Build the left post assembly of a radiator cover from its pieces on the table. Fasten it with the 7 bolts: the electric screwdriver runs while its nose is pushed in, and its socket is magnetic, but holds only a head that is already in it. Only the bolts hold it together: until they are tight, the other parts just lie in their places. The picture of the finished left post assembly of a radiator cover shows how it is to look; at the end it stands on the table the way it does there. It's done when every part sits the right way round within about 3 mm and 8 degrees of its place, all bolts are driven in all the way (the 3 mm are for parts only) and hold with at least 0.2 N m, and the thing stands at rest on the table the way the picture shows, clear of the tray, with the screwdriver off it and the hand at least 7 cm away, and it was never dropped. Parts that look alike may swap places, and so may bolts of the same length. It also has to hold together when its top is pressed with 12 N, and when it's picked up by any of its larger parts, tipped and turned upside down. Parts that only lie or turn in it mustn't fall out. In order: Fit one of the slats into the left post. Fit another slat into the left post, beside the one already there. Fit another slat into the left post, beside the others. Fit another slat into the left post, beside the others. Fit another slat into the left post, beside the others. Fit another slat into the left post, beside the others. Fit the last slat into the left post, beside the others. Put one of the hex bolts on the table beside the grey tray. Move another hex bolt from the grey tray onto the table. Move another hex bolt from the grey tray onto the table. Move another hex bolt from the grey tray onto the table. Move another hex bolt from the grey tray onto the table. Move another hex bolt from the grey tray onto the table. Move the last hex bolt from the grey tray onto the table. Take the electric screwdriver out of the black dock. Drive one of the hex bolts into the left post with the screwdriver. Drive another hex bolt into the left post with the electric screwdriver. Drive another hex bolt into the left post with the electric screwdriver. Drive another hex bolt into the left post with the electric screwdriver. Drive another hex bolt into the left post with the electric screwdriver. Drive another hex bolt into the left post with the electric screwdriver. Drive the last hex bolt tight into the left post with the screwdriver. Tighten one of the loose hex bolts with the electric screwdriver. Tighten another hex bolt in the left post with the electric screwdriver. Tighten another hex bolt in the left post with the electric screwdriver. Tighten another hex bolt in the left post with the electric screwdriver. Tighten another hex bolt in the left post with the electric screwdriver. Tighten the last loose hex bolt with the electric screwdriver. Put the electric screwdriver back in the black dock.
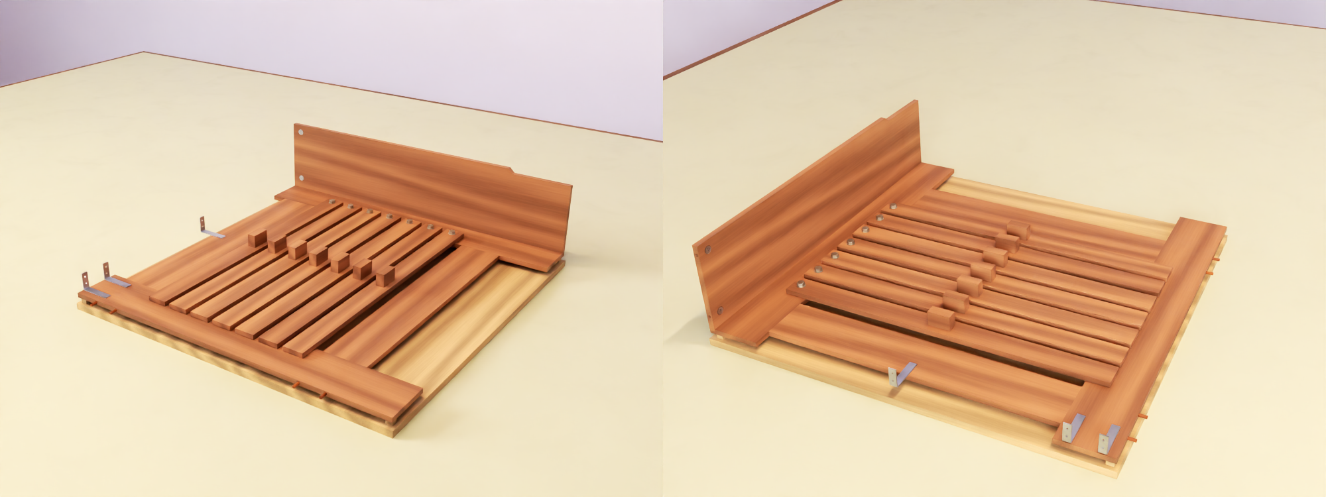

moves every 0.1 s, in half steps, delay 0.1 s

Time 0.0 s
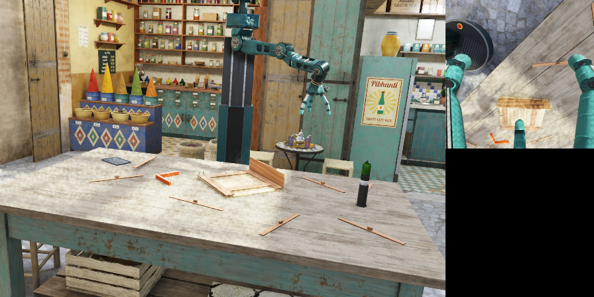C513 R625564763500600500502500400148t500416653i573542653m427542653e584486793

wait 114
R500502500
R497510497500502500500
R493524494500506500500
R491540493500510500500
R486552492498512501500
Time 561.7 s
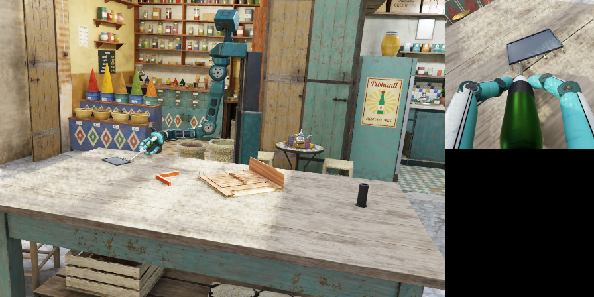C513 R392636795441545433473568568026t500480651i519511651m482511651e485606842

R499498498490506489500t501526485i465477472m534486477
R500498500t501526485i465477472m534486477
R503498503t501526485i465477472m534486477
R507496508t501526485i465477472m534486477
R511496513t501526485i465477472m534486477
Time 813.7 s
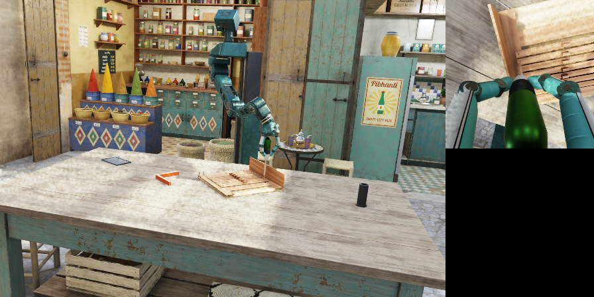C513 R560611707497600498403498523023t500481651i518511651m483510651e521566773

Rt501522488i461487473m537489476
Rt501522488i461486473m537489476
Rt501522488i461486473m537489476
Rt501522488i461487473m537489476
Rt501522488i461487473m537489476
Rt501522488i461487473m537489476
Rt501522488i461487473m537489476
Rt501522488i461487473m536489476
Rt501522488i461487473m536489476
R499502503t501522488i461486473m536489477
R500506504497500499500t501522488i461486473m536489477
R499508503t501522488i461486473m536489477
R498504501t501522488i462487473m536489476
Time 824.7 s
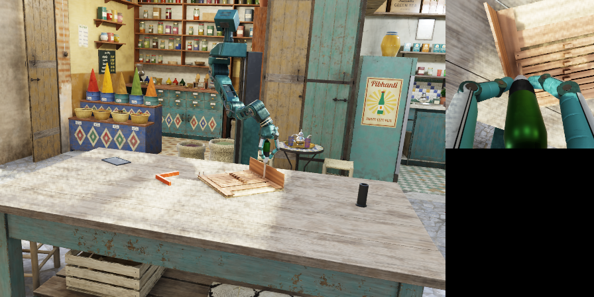C513 R560615707497600497403498524023t500481651i518511651m483510651e521568774

R501504502t501522488i462486473m536489477
Rt501522488i462486473m536489477
Rt501522488i462486473m536489477
Rt501522488i462486473m536489477
Rt501522487i462486473m536489477
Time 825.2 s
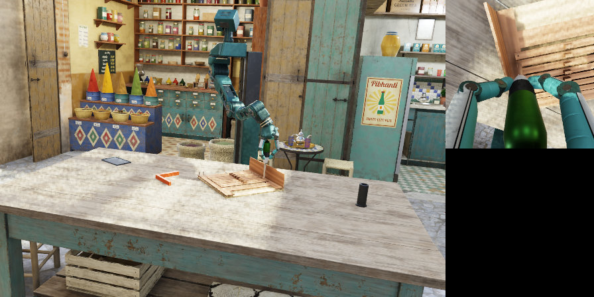C513 R560615707497600497403498524023t500481651i518511651m483510651e521568774

Rt501522487i462486473m536489477
Rt501522487i462486473m536489477
Rt501522488i462486473m536489477
Rt501522488i462486473m536489477
Rt501522488i462486473m536489477
Rt501522487i462486473m536489477
Rt501522487i462486473m536489477
Rt501522487i462486473m536489477
Rt501522488i462486473m536489477
Rt501522488i462486473m536489477
Rt501522488i462486473m536489477
Rt501522487i462486473m536489477
Rt501522487i462486473m536489477
Rt501522487i462486473m536489477
Rt501522488i462486473m536489477
Rt501522488i462486473m536489477
Rt501522488i462486473m536489477
Rt501522487i462486473m536489477
R497504499t501522487i462486473m536489477
R497508499t501522487i462486473m536489477
R498510501t501522488i462486473m536489477
R500512500t501522488i462486473m536489477
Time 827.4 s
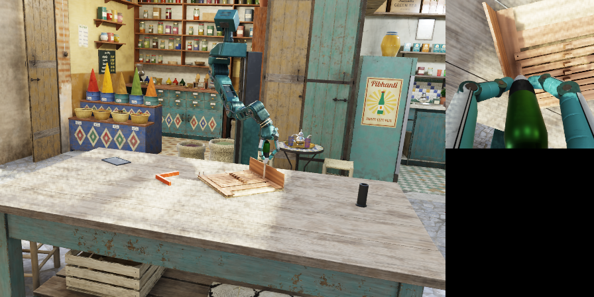C513 R560616707498600497403498524023t500481651i518511651m483510651e521568774

R500512500t501522488i462486473m536489477
R501512502500500500500t501522488i462486474m536489478
Rt501522488i462486474m536489478
Rt501522488i462486474m536489478
Rt501522488i462486473m536489477
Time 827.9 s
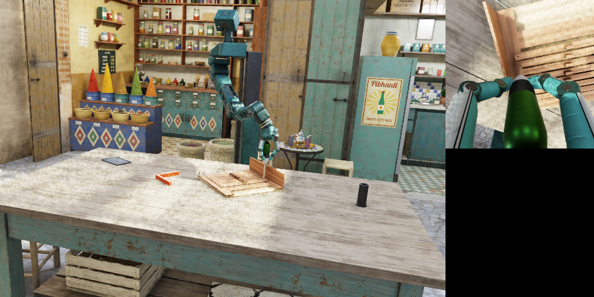C513 R560616707498600496403499523023t500481651i518511651m483510651e521568774

Rt501522488i462486473m536489477
Rt501522488i462486474m536489478
R500510500t501522488i462486474m536489478
R500512500t501522488i462486474m536489478
Rt501522488i462486474m536489478
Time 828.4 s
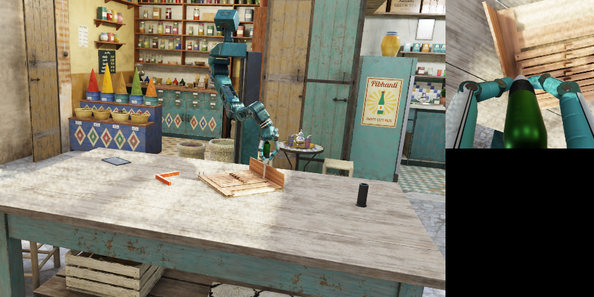C513 R560616707498600496403498523023t500481651i518511651m483510650e521568774

Rt501522488i462486474m536489478
Rt501522488i462486474m536489478
R499510503t501522488i462486474m536489478
Rt501522488i462486474m536489478
Rt501522488i462486474m536489478
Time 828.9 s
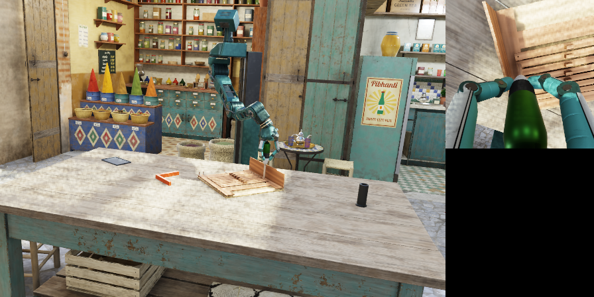C513 R560616707498600496403498523023t500481651i518511651m483510651e521568774

Rt501522488i462486474m536489478
R500512500t501522488i462486474m536489478
Rt501522488i462486474m536489478
Rt501522488i462486474m536489478
Rt501522488i462486474m536489478
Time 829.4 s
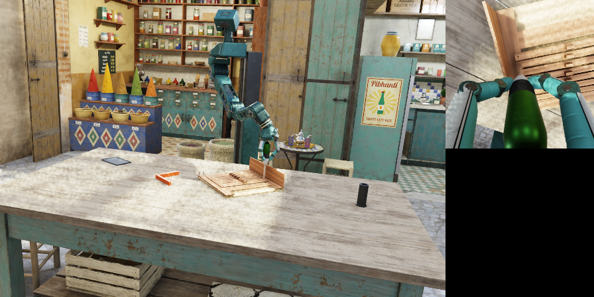C513 R560617707498600496403499523023t500481651i518511651m483510651e521568774

R498510501t501522488i462486474m536489478
Rt501522488i462486474m536489478
Rt501522488i462486474m536489478
Rt501522488i462486474m536489478
R499506503t501522488i462486474m536489478
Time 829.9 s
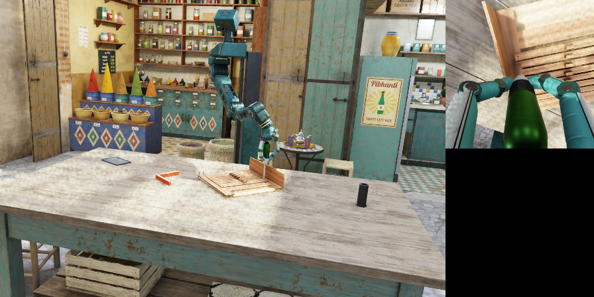C513 R560617707498600496403499523023t500481651i518511651m483510651e521568774

R499502503t501522488i462486474m536489478
R500500500t501522488i462486474m536489478
R500500500t501522488i462486473m536489477
Rt501522488i462486473m536489477
R499502503t501522487i462486473m536489477
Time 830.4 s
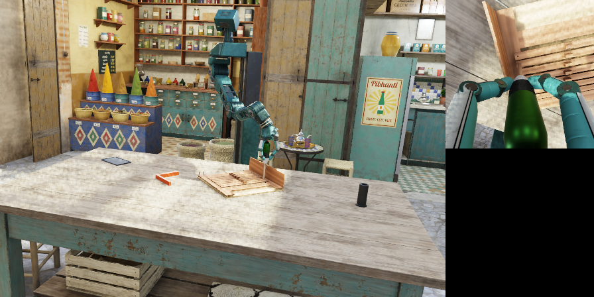C513 R560616707498600497403498523023t500481651i518511651m483510651e521568774

Rt501522488i462486474m536489478
Rt501522488i462486474m536489478
Rt501522488i462486473m536489477
Rt501522488i462486473m536489477
Rt501522488i462486473m536489477
Rt501522488i462486473m536489477
Rt501522488i462486473m536489477
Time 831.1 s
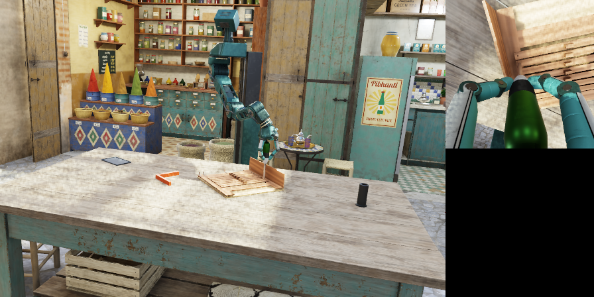C513 R559616707498600497403498524023t500481651i518511651m482510651e521569774

Rt501522488i462486473m536489477
Rt501522488i462486473m536489477
Rt501522488i462486473m536489477
Rt501522488i462486473m536489477
Rt501522488i462486473m536489477
Rt501522488i462486473m536489477
Rt501522488i462486473m536489477
Rt501522488i462486473m536489477
Rt501522488i462486473m536489477
Rt501522488i462486474m536489477
Rt501522488i462486474m536489477
Rt501522488i462486473m536489477
Rt501522488i462486473m536489477
Rt501522488i462486473m536489477
R500500500t501522488i462486474m536489477
Rt501522488i462486474m536489477
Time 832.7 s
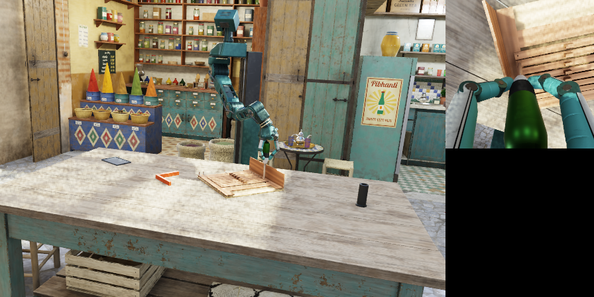C513 R559616708498600497403498524023t500481651i518511651m482510651e521569774

R502496499t501522488i462486473m536489477
R502492499t501522488i462486473m536489477
R500486500t501522488i462486473m536489477
R498478501t501522488i462486473m536489477
R499470503t501522488i462486473m536489477
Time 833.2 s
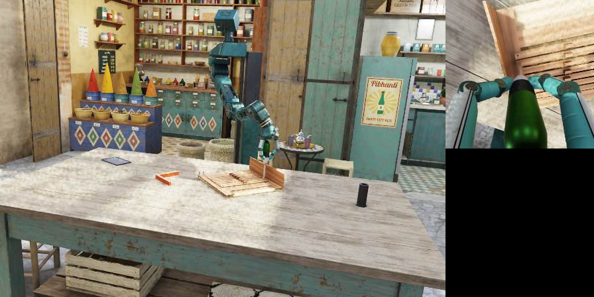C513 R560615707497600497403498523023t500481651i518511651m482510651e521569774

R498468507t501522488i462486473m536489477
R498470507t501522488i462486473m536489477
R500478504t501522488i462486473m536489477
R499486503t501522488i462486473m536489477
R499492503t501522488i462486473m536489477
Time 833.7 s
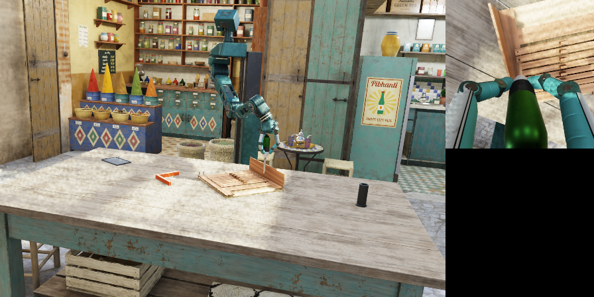C513 R559608708498600497403499524023t500481651i518511651m482510651e521568774

Rt501522488i462486473m536489477
Rt501522488i462486473m536489477
Rt501522488i462486473m536489477
Rt501522488i462486473m536489477
Rt501522488i462486473m536489477
Rt501522488i462486473m536489477
Rt501522488i462486473m536489477
Rt501522488i462486473m536489477
Rt501522488i462486473m536489477
Rt501522488i462486473m536489477
Rt501522488i462486473m536489477
Rt501522488i462486473m536489477
Rt501522488i462486473m536489477
Rt501522488i462486473m536489477
Rt501522488i462486473m536489477
Rt501522488i462486473m536489477
Rt501522488i462486473m536489477
Rt501522488i462486473m536489477
Rt501522488i462486473m536489477
Rt501522488i462486473m536489477
Rt501522488i462486473m536489477
Rt501522488i462486473m536489477
Rt501522488i462486473m536489477
Rt501522488i462486473m536489477
Rt501522488i462486473m536489477
Rt501522488i462486473m536489477
Rt501522488i462486473m536489477
Rt501522488i462486473m536489477
Rt501522488i462486473m536489477
Rt501522488i462486473m536489477
Rt501522488i462486473m536489477
Rt501522488i462486473m536489477
Rt501522488i462486473m536489477
Rt501522488i462486474m536489477
Rt501522488i462486474m536489477
Rt501522488i462486473m536489477
Rt501522488i462486473m536489477
Rt501522488i462486473m536489477
Rt501522488i462486473m536489476
Rt501522488i462486473m536489476
Rt501522488i462486474m536489477
Rt501522488i462486474m536489477
Rt501522488i462486473m536489477
Rt501522488i462486473m536489477
Rt501522488i462486473m536489476
Rt501522488i462486473m536489476
Rt501522488i462486473m536489476
Rt501522488i462486474m536489477
Rt501522488i462486474m536489477
Rt501522488i462486473m536489476
Rt501522488i462486473m536489476
Rt501522488i462486473m536489476
Rt501522488i462486473m536489476
R500496500t501522488i462486474m536489477
R491484499t501522488i462486474m536489477
R477472496t501522488i462486473m536489476
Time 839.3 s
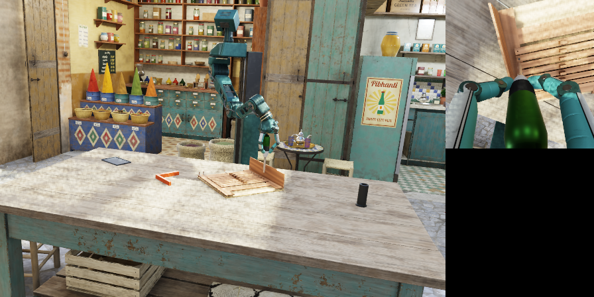C513 R559607709498600497403498523023t500481651i518511651m482510651e520568774

R449474489499500498500t501522488i462486473m536489476
R422484484500502496500t501522488i462486473m536489476
R400498484500502494500t501522488i462486473m536489476
R393510488499502492500t501522488i462486473m536489476
R394516495499502492500t501522488i462486473m536489476
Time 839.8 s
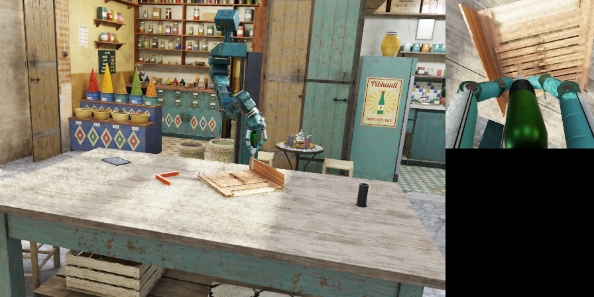C513 R538605705502600496403503525023t500481651i518511651m482510651e508571772

R396514496498502494500t501522488i462486473m536489476
R397512500497502492500t501522488i462486473m536489476
R397512504497502492500t501522488i462486473m536489476
R394512507493504492500t501522488i462486473m536489476
R393510512493504492500t501522488i462486473m536489476
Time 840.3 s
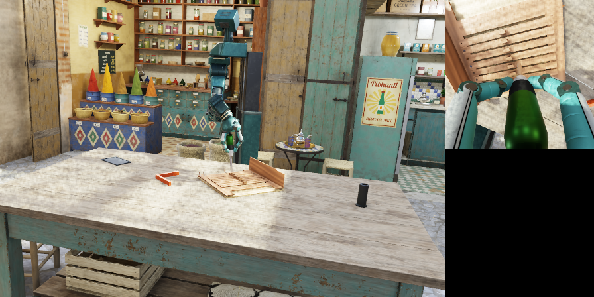C513 R510609705509599492404511527023t500481651i518511651m482510651e491576776

R391508517492504490500t501522488i462486473m536489476
R391506521490506491500t501522488i462486473m536489476
R395508522488508492500t501522488i462486473m536489476
R401508522486508492500t501522488i462486473m536489476
R403506521486508492500t501522488i462486473m536489476
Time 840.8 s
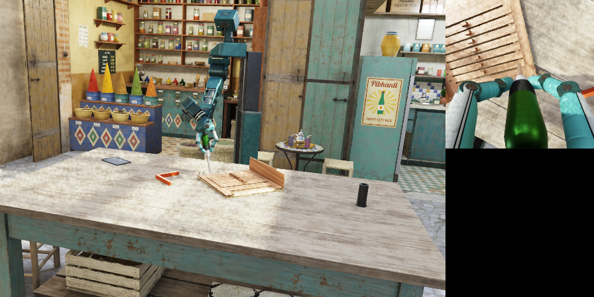C513 R484611709517597483407521530023t500481651i518510651m482510651e478581782

R402506523485510493500t501522488i462486473m536488476
R400502530483512494500t501522488i462486473m536488476
R396498536483514494500t501522488i462486473m536488476
R398494540483516494500t501522488i462486473m536488476
R401496545482516496500t501522488i462486473m536488476
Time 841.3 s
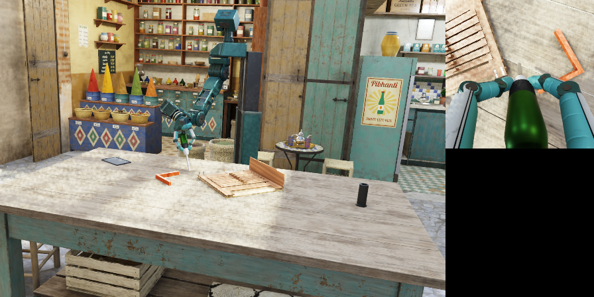C513 R454612717521591464413534537023t500481651i518510651m482510651e463586796

R404504551482516498500t501522488i462486473m536488476
R408512556482516498500t501522488i462486473m536488476
R413514560483516500500t501522488i462486473m536488476
R420514566484514502500t501522488i462486473m536488476
R426514572484514502500t501522488i462486473m536488476
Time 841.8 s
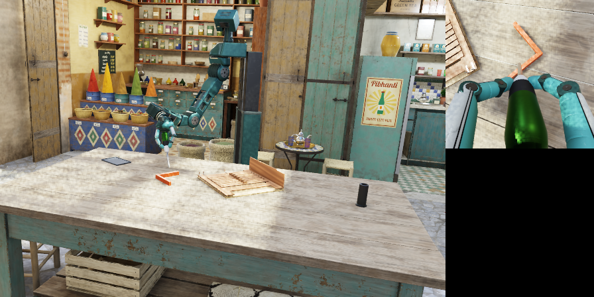C513 R429614732515583446420542542023t500481651i518510651m482510651e456591810

R432516576484516504500t501522488i462486473m536488476
R434520580483516506500t501522488i462486473m536488476
R434522582483518506500t501522488i462486473m536488476
R438524585483520506500t501522488i462486473m536488476
R441526588483522506500t501522488i462486473m536488476
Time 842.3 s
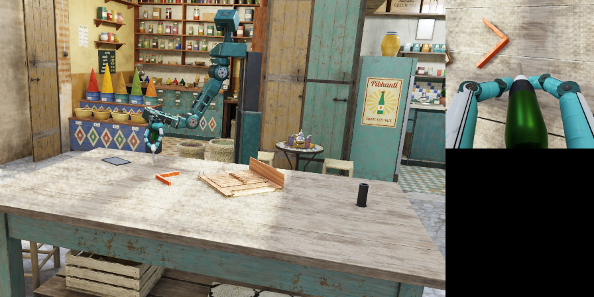C513 R413619751503574433424546547023t500481651i518510651m482510651e456595822

R445524587481526507500t501522488i462486473m536488476
R443522587480528510500t501522488i462486473m536488476
R445518587483532511500t501522488i462486473m536488476
R446518586483534511500t501522488i462486473m536488476
R452516588485536512500t501522488i462486473m536488476
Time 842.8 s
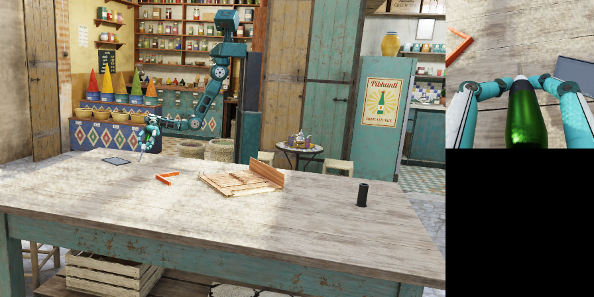C513 R395625777476559423436550558023t500481651i518510651m482510651e463600838

R454514594485540512500t501522488i462486473m536488476
R461516596487540511500t501522488i462486473m536488476
R468520597489540510500t501522488i462486473m536488476
R472520591491538510500t501522488i462486473m536488476
R477518581493536509500t501522488i462486473m536488476
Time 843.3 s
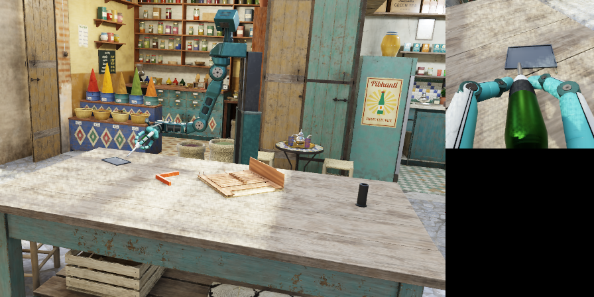C513 R384630800447547430452552571023t500481651i518510651m482510651e471603844

R482518566496530508500t501522488i462486473m536488476
R486520554498524505500t501522488i462486473m536488476
R485522535500516504500t501522488i462486473m536488476
R489522517501510502500t501522488i462486473m536488476
R494514507t501522488i462486473m536488476
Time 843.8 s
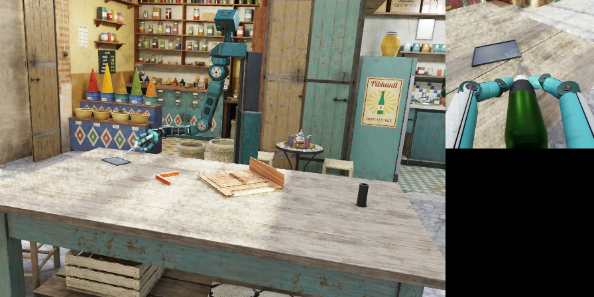C513 R379635815430541442466552578023t500481651i518510651m482510651e476604846

Rt501522488i462486473m536488476
R500498500t501522488i462486473m536488476
Rt501522488i462486473m536488476
Rt501522488i462486473m536488476
Rt501522488i462486473m536488476
Rt501522488i462486473m536488476
Rt501522488i462486473m536488476
Rt501522488i462486473m536488476
Rt501522488i462486473m536488476
Rt501522488i462486473m536488476
Rt501522488i462486473m536488476
Rt501522488i462486473m536488476
Rt501522488i462486473m536488476
Rt501522488i462486473m536488476
Rt501522488i462486473m536488476
Rt501522488i462486473m536488476
Rt501522488i462486473m536488476
Rt501522488i462486473m536488476
Rt501522488i462486473m536488476
Rt501522488i462486473m536488476
Rt501522488i462486473m536488476
Rt501522488i462486473m536488476
Rt501522488i462486473m536488476
Rt501522488i462486473m536488476
Rt501522488i462486473m536488476
Rt501522488i462486473m536488476
Rt501522488i462486473m536488476
Rt501522488i462486473m536488476
Rt501522488i462486473m536488476
Rt501522488i462486473m536488476
Rt501522488i462486473m536488476
R500498500t501522488i462486473m537488476
R496498495t501522488i462486473m537488476
R493498492t501522488i462486473m537488476
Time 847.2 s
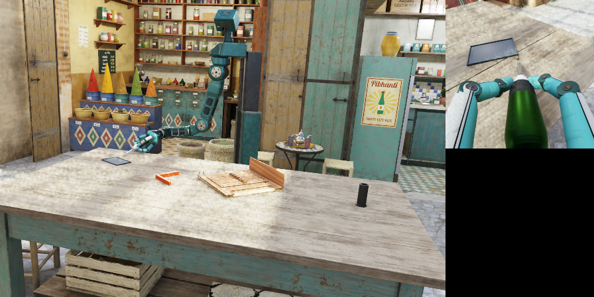C513 R378637815429541443467552579023t500481651i518510651m482510651e475604846

R490500491t501522488i462486473m537488475
R490502491500498500500t501522488i462486473m537488475
R493500492t501522488i462486473m536488475
R493498492t501522488i462486473m536488475
R494498496t501522488i462486473m537488476
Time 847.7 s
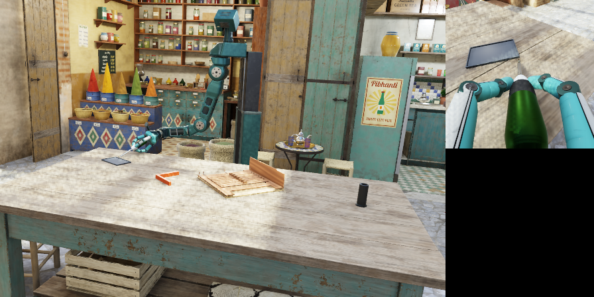C513 R376637813430541442466552578023t500481651i518510651m482510651e473603846

R497498497t501522488i462486473m537488476
R499498496t501522488i462486473m537488475
R499498496t501522488i462486473m537488475
R497498497t501522488i462486473m537488475
R497498497t501522488i462486473m537488475
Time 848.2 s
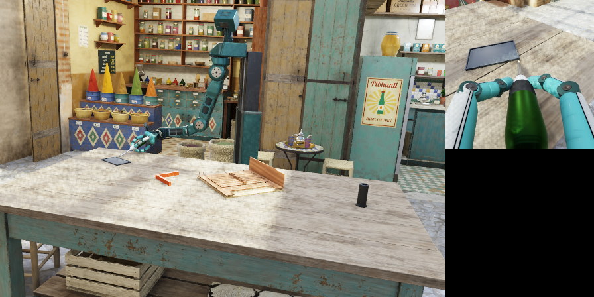C513 R375637812430541442466552578023t500481651i518510651m482510651e472603846

R495498498t501522488i462486473m537488475
R495498498t501522488i462486473m537488475
R495498498t501522488i462486473m537488475
R496498495499500498500t501522488i462486473m537488475
R499498496493504494500t501522488i462486473m537488475
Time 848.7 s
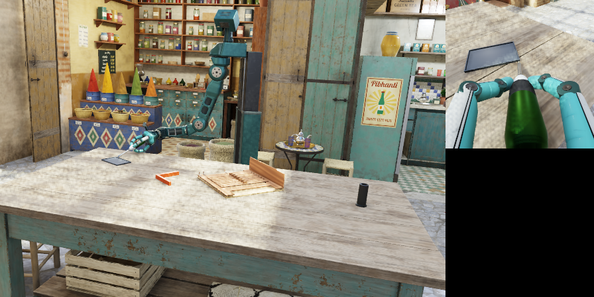C513 R373637811430541442466552578023t500481651i518510651m482510651e470603846

R499498498488508490500t501522488i462486473m537488475
R500498500487508488500t501522488i462486473m537488475
R500496500493506492500t501522488i462486473m537488475
R499496498503498503500t501522488i462486473m537488475
R500496500516490513500t501522488i462486473m537488475
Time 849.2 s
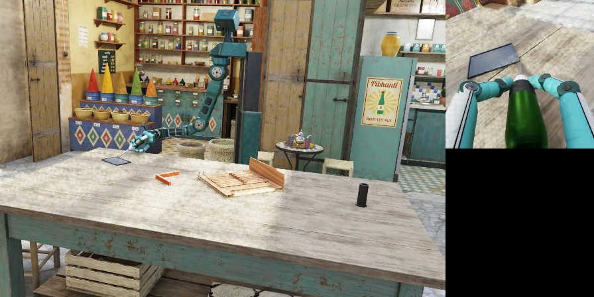C513 R373636810430542443474560575023t500481651i518510651m482510651e471603845

R500496500522486520500t501522488i462486473m537488475
R500498500523486521500t501522488i462486473m537488475
R500498500t501522488i462486473m537488475
R500496500500500500500t501522488i462486473m537488475
R500496500490506491500t501522488i462486473m537488475
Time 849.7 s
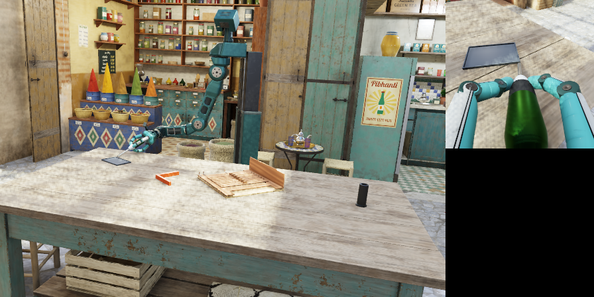C513 R373636810429541442460545580023t500481651i518510651m482510651e469602846

R500498500487508488500t501522488i462486473m537488475
Rt501522488i462486473m537488475
R503500501497502497500t501522488i462486473m537488475
R506498504t501522488i462486473m537488475
R510496509t501522488i462486473m537488475
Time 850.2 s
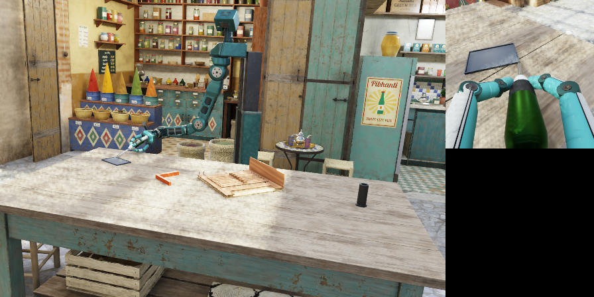C513 R373636810430542442467552578023t500481651i518510651m482510651e470603846

R516496513t501522488i462486473m537488475
R518498515t501522488i462486473m537488475
R516498513t501522488i462486473m537488475
R512498510t501522488i462486473m537488475
Rt501522488i462486473m537488475
